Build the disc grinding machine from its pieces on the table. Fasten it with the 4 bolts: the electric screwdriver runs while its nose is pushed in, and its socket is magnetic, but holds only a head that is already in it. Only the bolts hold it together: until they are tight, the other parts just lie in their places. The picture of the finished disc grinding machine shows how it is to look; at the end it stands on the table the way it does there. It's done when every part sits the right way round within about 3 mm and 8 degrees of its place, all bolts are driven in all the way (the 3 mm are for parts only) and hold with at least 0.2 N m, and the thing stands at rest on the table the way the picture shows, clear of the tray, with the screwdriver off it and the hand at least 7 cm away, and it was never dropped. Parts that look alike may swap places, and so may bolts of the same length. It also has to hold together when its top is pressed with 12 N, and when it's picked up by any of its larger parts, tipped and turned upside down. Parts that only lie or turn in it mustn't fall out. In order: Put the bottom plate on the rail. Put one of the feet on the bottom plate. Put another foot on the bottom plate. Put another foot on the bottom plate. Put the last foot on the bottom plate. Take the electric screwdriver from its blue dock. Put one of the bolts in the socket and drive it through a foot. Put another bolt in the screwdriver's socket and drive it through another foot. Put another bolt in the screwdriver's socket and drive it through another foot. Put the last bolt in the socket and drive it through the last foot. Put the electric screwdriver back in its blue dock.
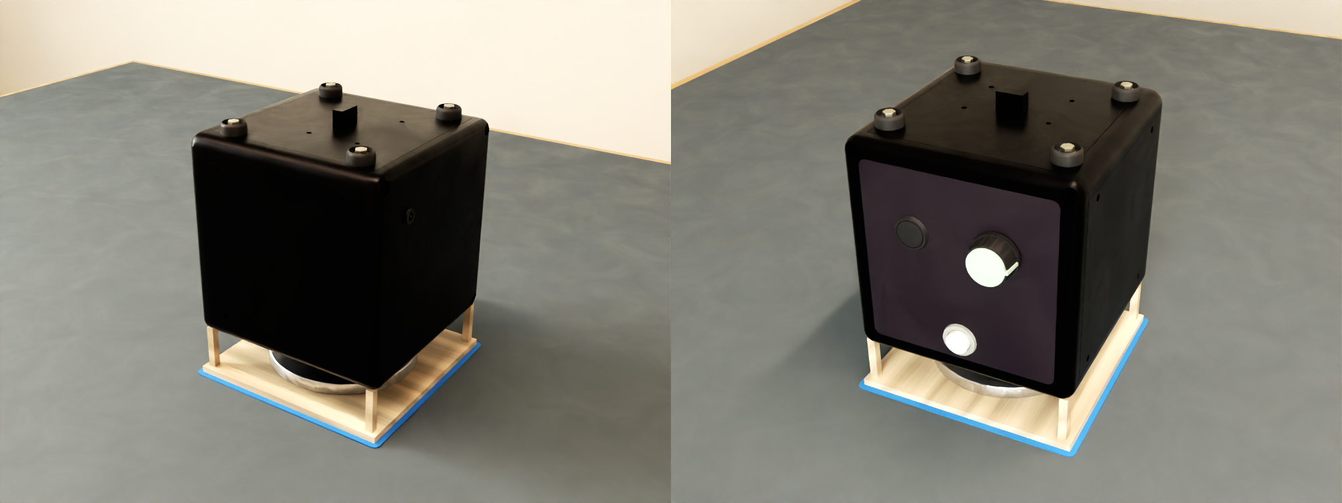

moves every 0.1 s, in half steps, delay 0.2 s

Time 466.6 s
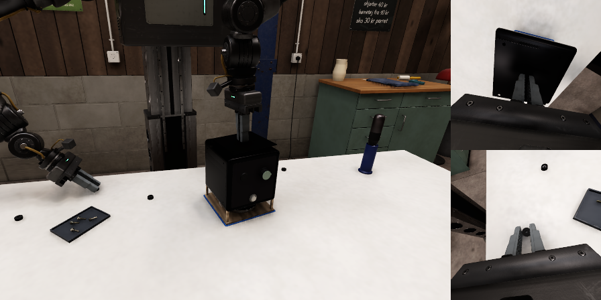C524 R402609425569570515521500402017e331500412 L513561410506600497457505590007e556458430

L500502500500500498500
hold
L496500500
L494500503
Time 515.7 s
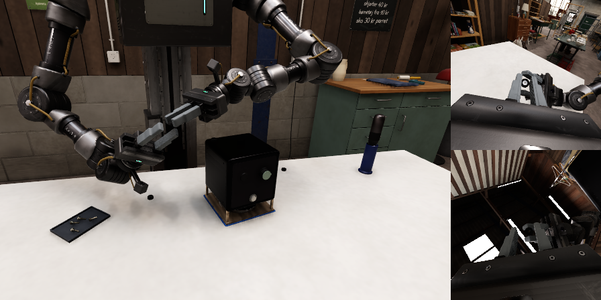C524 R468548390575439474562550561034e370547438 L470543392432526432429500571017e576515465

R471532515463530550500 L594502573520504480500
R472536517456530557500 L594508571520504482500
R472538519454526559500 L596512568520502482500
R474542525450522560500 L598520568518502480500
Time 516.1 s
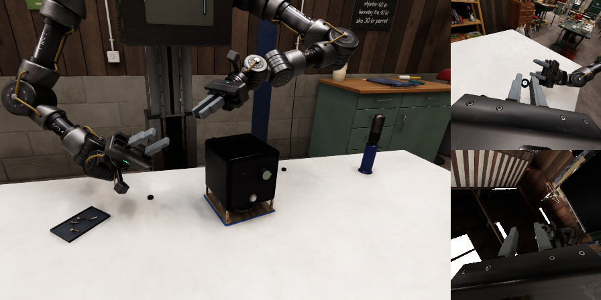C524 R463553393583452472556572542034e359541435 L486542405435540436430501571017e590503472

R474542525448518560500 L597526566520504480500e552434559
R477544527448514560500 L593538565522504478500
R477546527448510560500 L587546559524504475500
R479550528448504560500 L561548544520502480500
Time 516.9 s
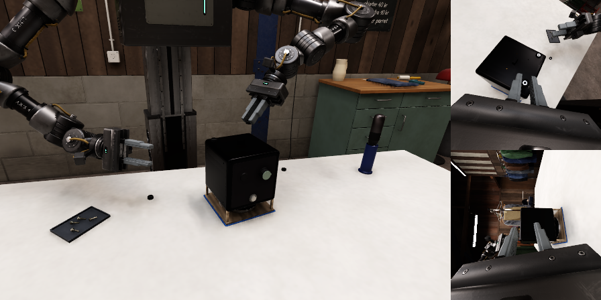C524 R453570402595505469486595472034e340525426 L517554427447570451433500574017e606485490

R487552528450480560500
R489550525452476559500
R489550525454472559500
R492548521456468557500
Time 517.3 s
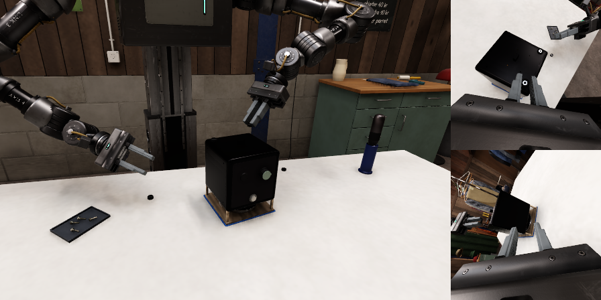C524 R450581408590531471457568440034e338520423 L518555427448571452433500574017e606485490

R494548521458464557500
R498544518459460555500
R500540516465460550500
R501534510477472535500
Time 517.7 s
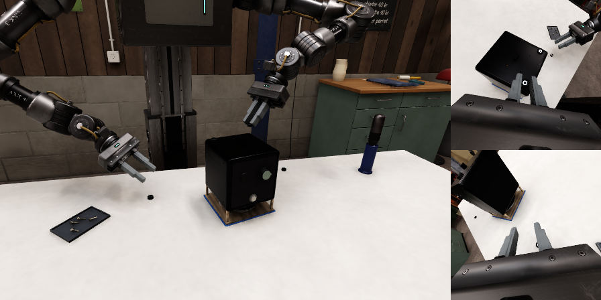C524 R448590412579556475454527416034e340520419 L518555427448571452433500574017e606485490

R500528504488484519500
R498518502
hold
R498500500500500500500
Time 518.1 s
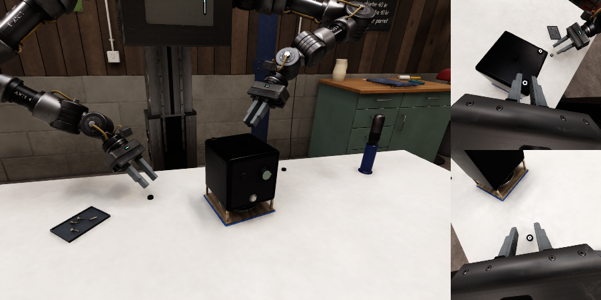C524 R448597414568570478468501405034e344521416 L518555427448571452433500574017e606485490

R500500500
hold
hold
hold
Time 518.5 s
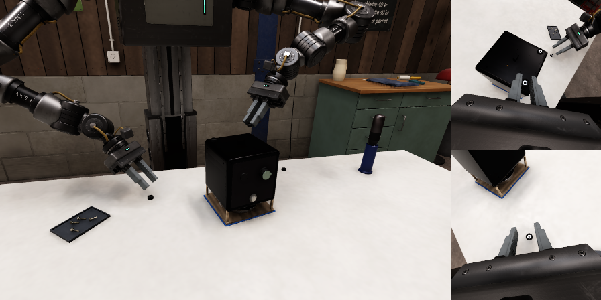C524 R448598414567571478469500405034e345521416 L518555427448571452433500574017e606485490

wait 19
R498514500 L500510500
R498530500e512510499 L500522498
R498542502 L500530498
R498542500 L498528500e496512496
R498536502 L500522500
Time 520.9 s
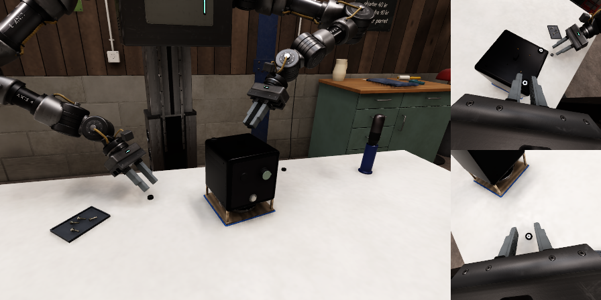C524 R448601414567571478469500405034e345522416 L518557427448571452433500574017e606486490

R498528500 L498516502
R500516500 L500510502
R500508500
hold
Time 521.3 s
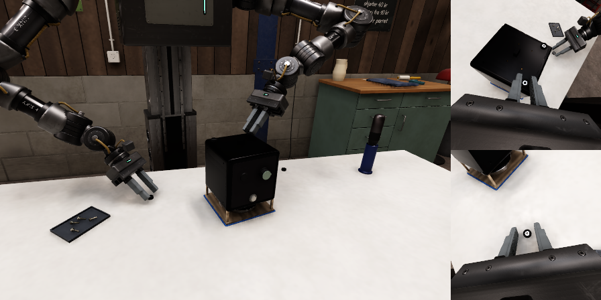C524 R448608414568570478469500405034e348525417 L517562427448571452433500574017e605489490

R500500500500500500466 L500500500
hold
hold
hold
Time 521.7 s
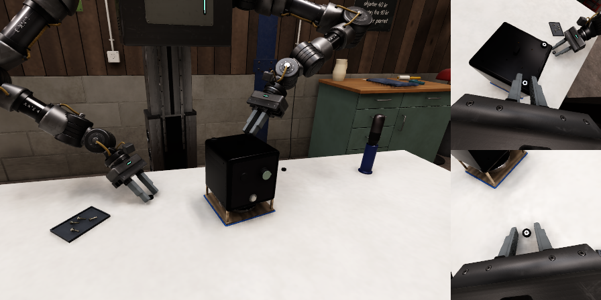C524 R448609414568571478469500405034e348526417 L518562427448571452433500574017e605489490

hold
hold
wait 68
L500500500500500500514
L500500500500500500511
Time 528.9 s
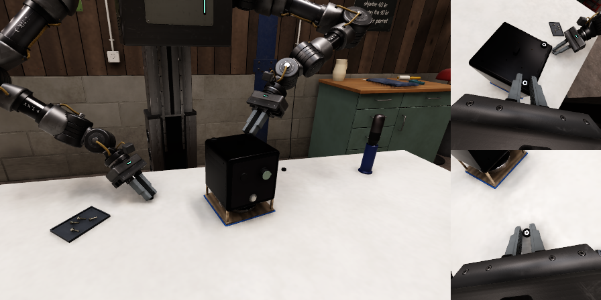C524 R448609414568571478469500405017e348526417 L517562427448571452433500574017e605489490

hold
hold
R500494500 L500492500500500500504
R500480500 L500478500
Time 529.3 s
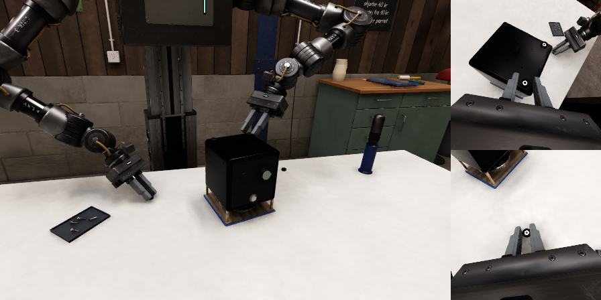C524 R448609414568571478469500405017e348526417 L518562427448571452433500574028e605489490

R504458500 L509472509
R512432497500498500500 L531482531
R523414492500496500500 L554504551
R539406488500492500500 L569532563
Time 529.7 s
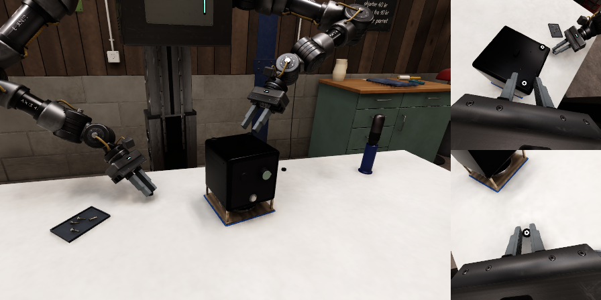C524 R448604414568571478469500405017e347524417 L518559428448571452433500574034e606487490

R552406482500490502500 L571554567
R562410479500490500500 L573568567
R568418475500492500500 L569572563
R574424474500492500500 L567574561e502502558
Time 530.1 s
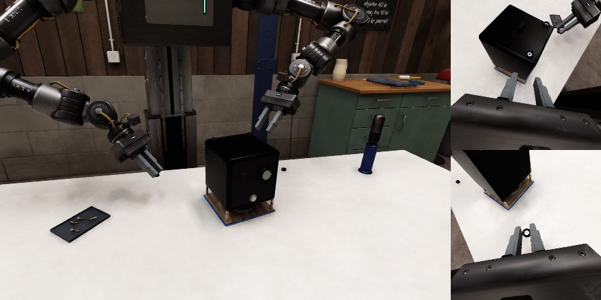C524 R456586412568571482474500403017e347518410 L531565440448571452433500574034e609486507

R577428472500492500500 L563574560
R581432469502490500500e586462419 L564578558
R583434469502490502500 L562580556
R585440469500490502500 L558582550
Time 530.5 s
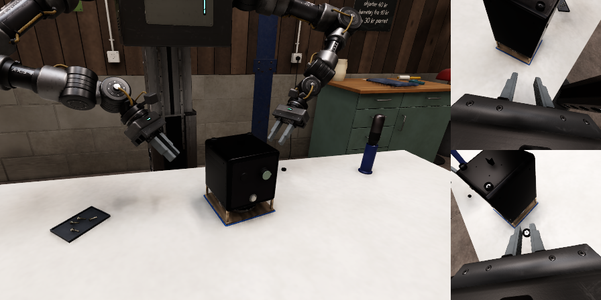C524 R470571407569570485479500402017e357515398 L544579452448571452433500574034e610486519

R589442468500492502500 L547578543
R589448466500492500500 L527562527
R591454466500490500500 L514540515
R593464466500486500500 L505520506
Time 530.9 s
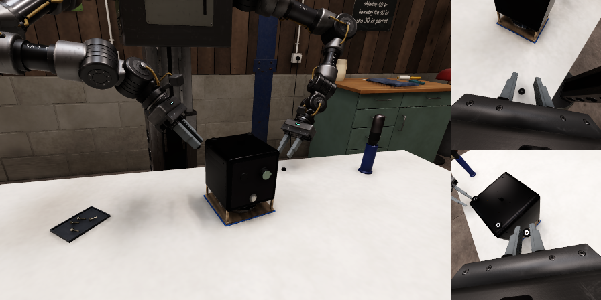C524 R487560401570571490485500401017e376506384 L554595461447570452433500574034e608491523

R581480469500488500500
R556500478500490500500
R529510489 L498500500
R510508497
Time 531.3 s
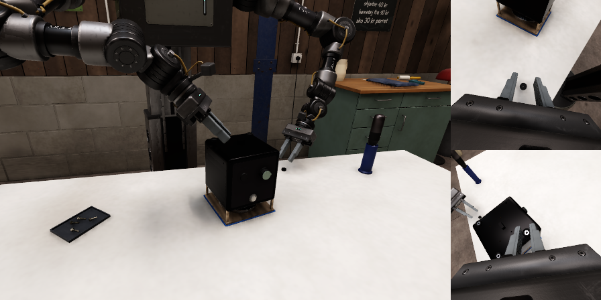C524 R504554394570571495493500400017e394500378 L555599462447571452433500574034e607494523

hold
hold
hold
hold
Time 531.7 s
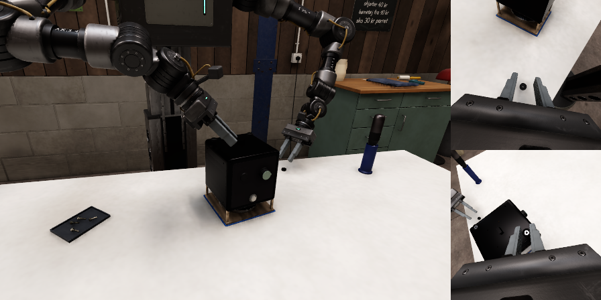C524 R506555394570571496495500400017e397501378 L555599462448571452433500574034e607494523

hold
hold
hold
hold
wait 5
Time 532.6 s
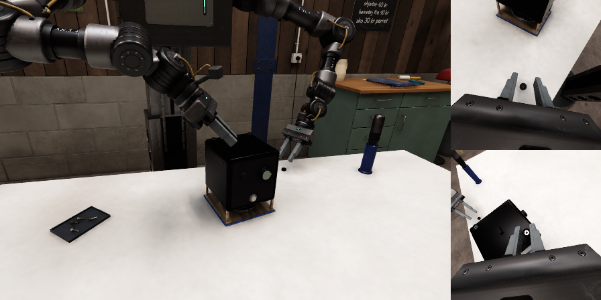C524 R506555394570571496494500400017e397501378 L555599462448571452433500574034e607494523

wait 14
R500506498 L500506500
R500518498 L500522502
R500526498 L500538502
R500528498 L500544502
R498522500 L500538500
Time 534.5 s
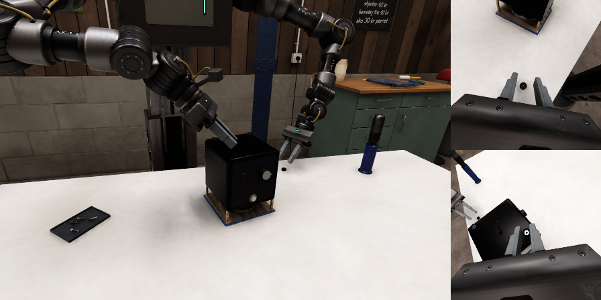C524 R506558393570571496494500400017e397501378 L555601462448571452433500574034e607495522

R498520500 L500532500
R498512500 L500522500
hold
hold
